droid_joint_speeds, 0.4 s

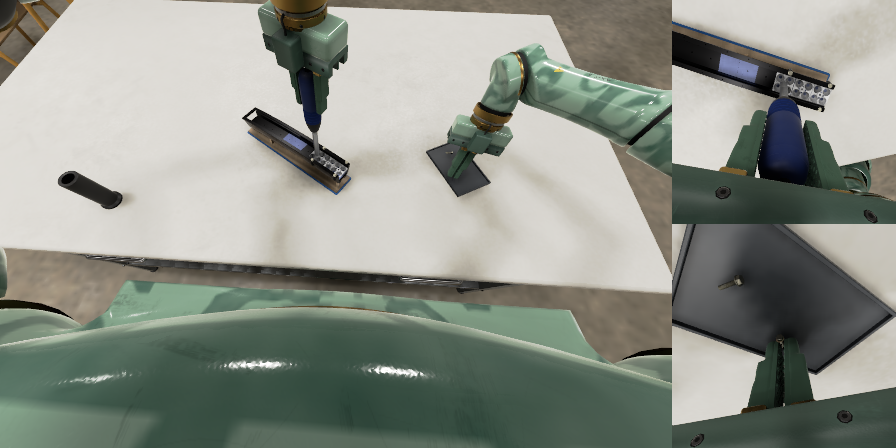R joints 86 43 -91 78 -118 108 16, 504 -269 18, -34 10 -94, -28 -96 0, 4. L joints 112 23 -93 96 134 -110 79, 501 68 205, 0 0 -100, -50 -87 0, 32. Torso joints 242. Base. Camera 164 4 489, 36 2 -93, 7 -100 0

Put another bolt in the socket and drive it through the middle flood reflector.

[-0.11, 0.30, 0.09, 0.71, -0.47, -0.47, 0.69, 0.94, -0.01, 0.00, 0.00, -0.01, -0.01, 0.00, -0.01, 1.00, 0.000, 0.000, 0.000, 0.000]
